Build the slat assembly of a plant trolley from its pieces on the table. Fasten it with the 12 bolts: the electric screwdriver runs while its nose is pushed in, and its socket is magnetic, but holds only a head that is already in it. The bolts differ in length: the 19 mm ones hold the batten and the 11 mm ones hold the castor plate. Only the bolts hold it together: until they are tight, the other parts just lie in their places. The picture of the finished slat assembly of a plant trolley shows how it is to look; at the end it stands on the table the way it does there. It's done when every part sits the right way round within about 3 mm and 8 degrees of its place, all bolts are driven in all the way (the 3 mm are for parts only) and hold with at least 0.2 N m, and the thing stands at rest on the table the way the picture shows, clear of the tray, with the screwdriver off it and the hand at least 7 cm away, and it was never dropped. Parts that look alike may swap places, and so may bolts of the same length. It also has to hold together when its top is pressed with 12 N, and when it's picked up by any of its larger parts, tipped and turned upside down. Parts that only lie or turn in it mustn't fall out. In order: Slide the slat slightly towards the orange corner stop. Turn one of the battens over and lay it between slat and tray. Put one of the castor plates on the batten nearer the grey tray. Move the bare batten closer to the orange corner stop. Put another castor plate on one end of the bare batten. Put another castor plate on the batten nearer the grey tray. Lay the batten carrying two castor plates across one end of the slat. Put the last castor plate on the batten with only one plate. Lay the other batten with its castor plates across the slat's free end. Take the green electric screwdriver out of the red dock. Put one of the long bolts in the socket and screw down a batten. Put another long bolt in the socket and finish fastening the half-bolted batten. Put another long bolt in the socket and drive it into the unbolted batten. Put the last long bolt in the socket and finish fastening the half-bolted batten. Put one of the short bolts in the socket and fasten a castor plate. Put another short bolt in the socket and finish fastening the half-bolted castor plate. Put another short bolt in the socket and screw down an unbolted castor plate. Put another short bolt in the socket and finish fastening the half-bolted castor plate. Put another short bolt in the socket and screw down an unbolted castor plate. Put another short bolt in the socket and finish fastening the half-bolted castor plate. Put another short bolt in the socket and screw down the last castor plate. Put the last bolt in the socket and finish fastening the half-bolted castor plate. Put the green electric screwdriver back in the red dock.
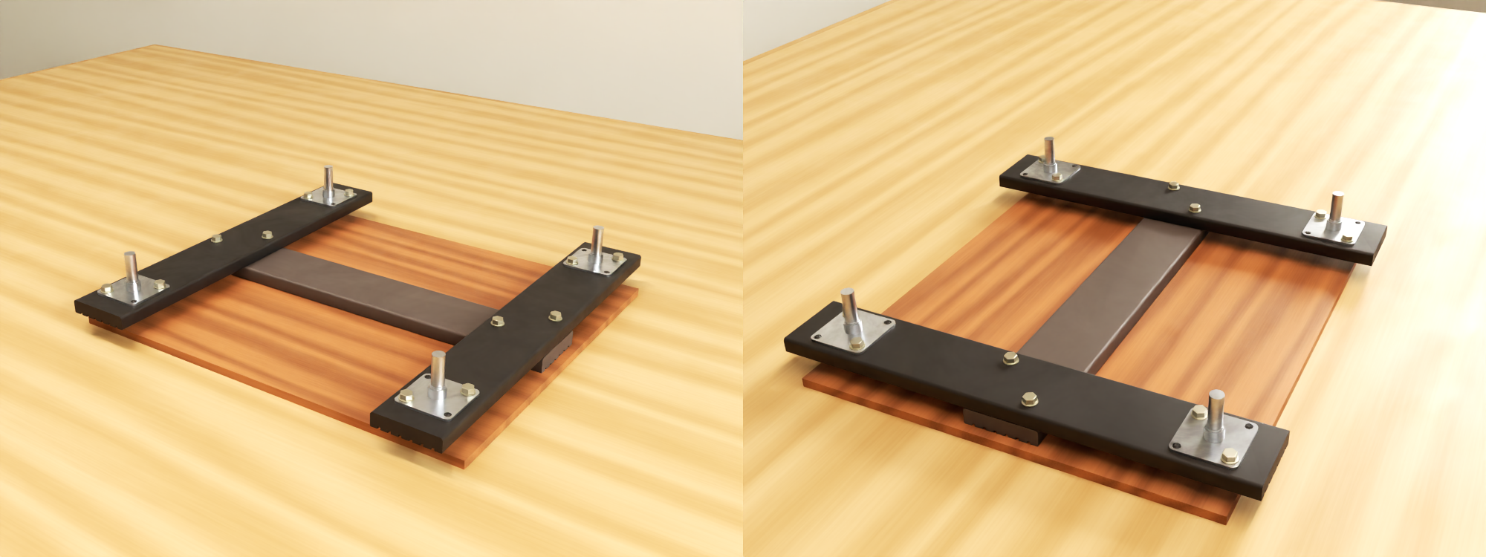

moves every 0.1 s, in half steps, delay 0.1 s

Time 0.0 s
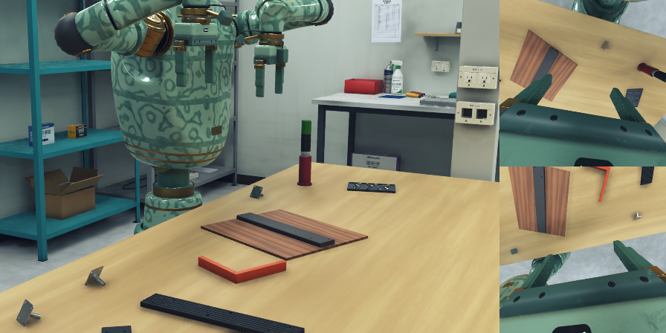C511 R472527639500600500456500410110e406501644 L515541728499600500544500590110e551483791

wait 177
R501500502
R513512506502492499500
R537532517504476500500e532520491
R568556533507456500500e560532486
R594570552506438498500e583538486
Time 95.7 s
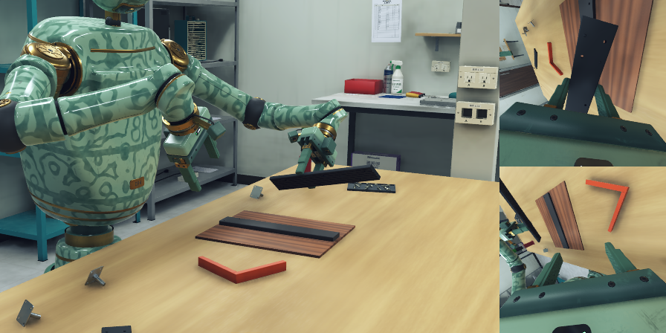C511 R478567596524584548462554425080e395538558 L538590685468570436560567543047e505558773

R433464436443500529500 L533516605538520467500
R444466445451498524500 L533516605539522468500
R459476462464498518500 L529518607540522470500
R473486477478500514500 L527522606541522472500
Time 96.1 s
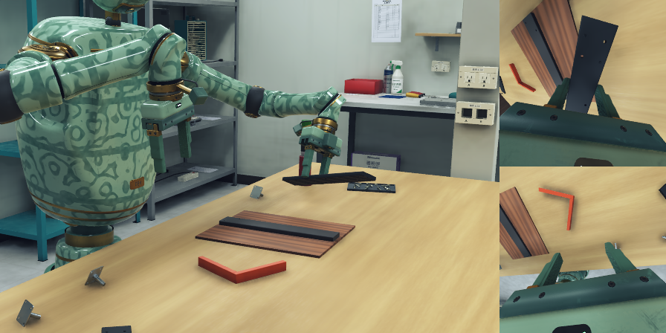C511 R464560582506599510456512411080e394525556 L544595707481590462580537548047e505550780

R486494490 L527526599538520474500
L525530586534518479500
L519538568528514485500
L513540546519510488500
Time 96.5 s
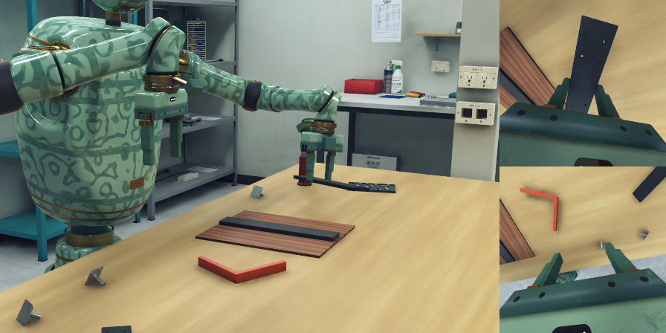C511 R461558579500600501455501411080e394522556 L550601727494599489590510542047e502547786

L506534525510506494500
L503522512505504497500
L500510504
hold
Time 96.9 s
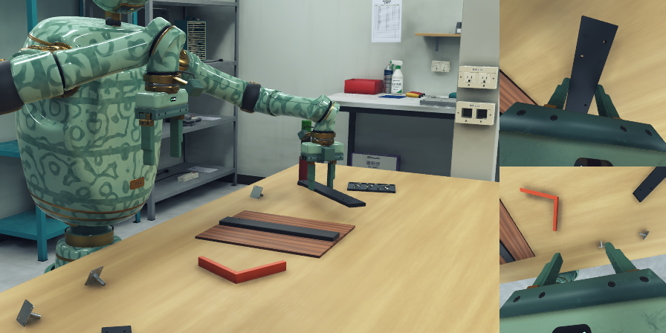C511 R461558579500600501455500411080e394522556 L552608734499600499593501537047e501549786

hold
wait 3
L499500498
L500508500
L498516501
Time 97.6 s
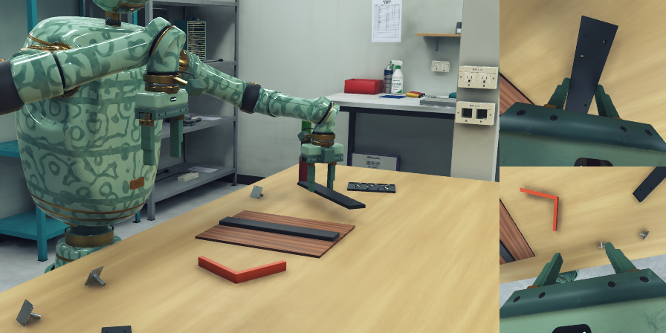C511 R461558579500600501455501411080e394522556 L552609734500600499593501537047e501549786

L498526501
L499532498
L499530498
L499524498
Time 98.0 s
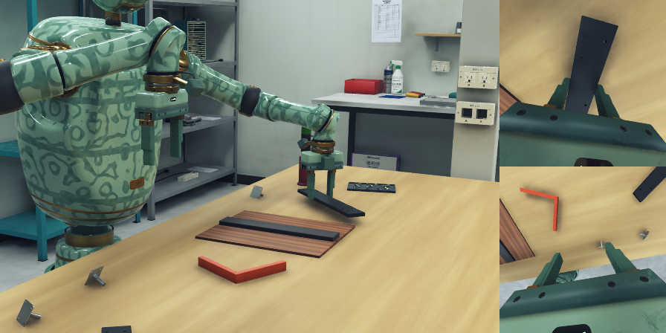C511 R461558579500600501455501411080e394522556 L552615734499600499593501537047e501551785

L500514500
L498506501
L498502501
hold
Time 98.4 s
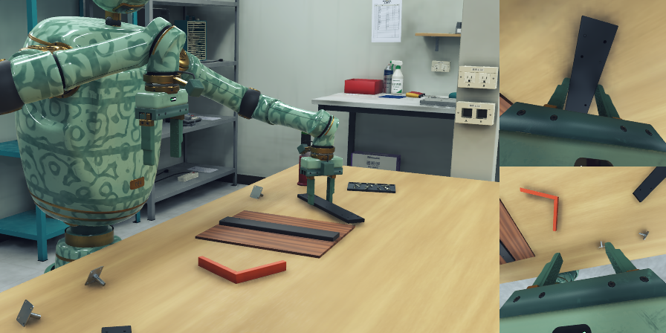C511 R461558579500600501455501411080e394522556 L552618734499600499593501537047e500553785

L500498500
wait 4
L498500501
L499502503
L499502503
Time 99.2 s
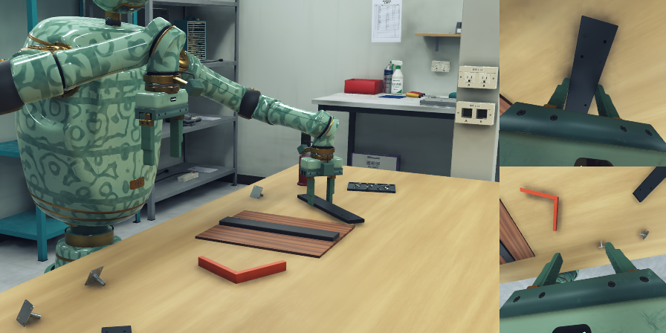C511 R461558579500600501455501411080e394522556 L552618734500600499593501537047e500553785

L499502503499500498500
L498504501
L500504500
L499504498
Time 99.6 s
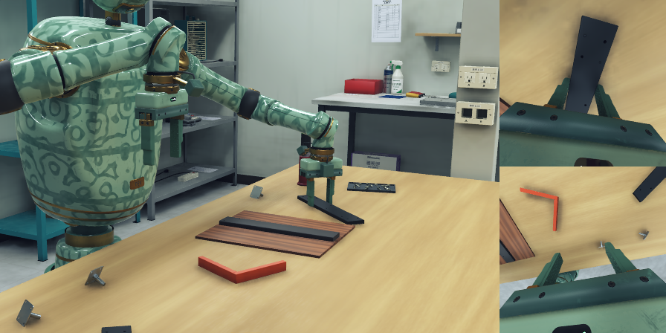C511 R461558579500600501455501411080e394522556 L552619734500600499593500537047e500553785

L500504500
L500500500500500500500
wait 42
R497502499500500500482 L500500500500500500525
R490508499
R481520500
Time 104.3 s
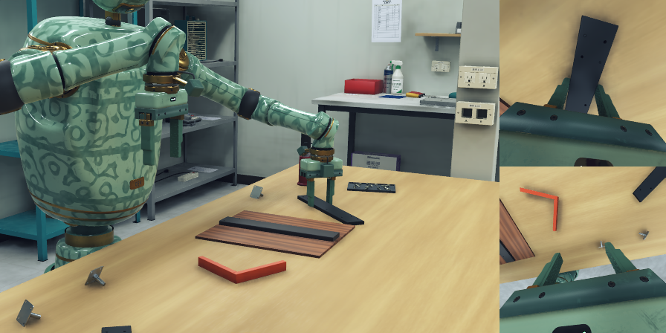C511 R460558579500600501455501411072e394522556 L552619734500600499593500537047e500554785

R471536499
R458550498 L500496500
R447562495 L499490498
R441568492 L497478499
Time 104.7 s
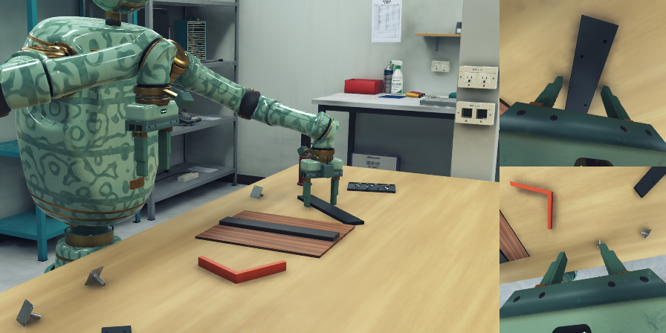C511 R455565579500600501455500411062e388525556 L552619734500600499593501537072e500553785

R439568493 L497462502
R437568494 L497448499
R437570497 L491434494
R438570499 L483426487
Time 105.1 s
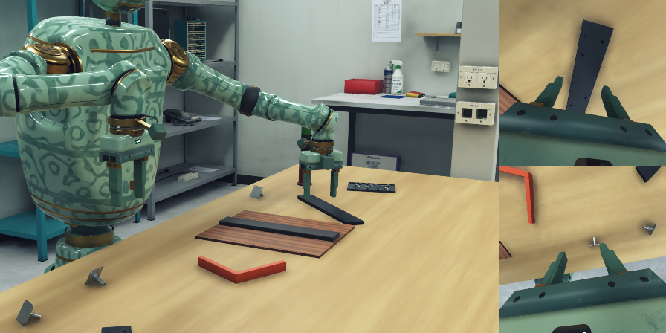C511 R443580577500600501455500411062e373527557 L552612734500600499593500537072e501550786

R440568498 L477418482500500500500
R444564497 L471414476
R451554498 L465412470
R461544498 L460412471
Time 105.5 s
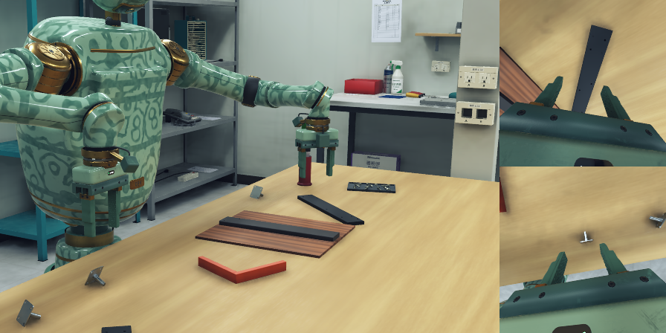C511 R430594577500600501455501411062e361524561 L547595731501600499593500537072e502543788

R474532500 L459412472
R486520500 L459414472
L460416471
L462420470
